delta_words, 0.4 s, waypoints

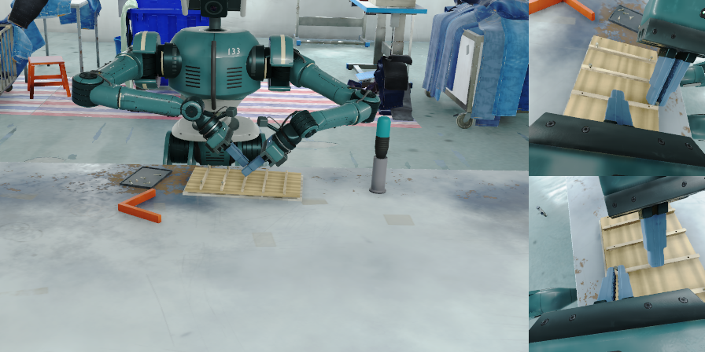R -40 654 1860, 69 72 -3, -7 2 -100, 6. L -29 658 1792, -73 69 5, 7 1 100, 0. Base. Camera 705, 1 35 94, 100 -3 0

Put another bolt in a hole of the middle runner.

R down 5 tipaway 0 close 6 L right 0
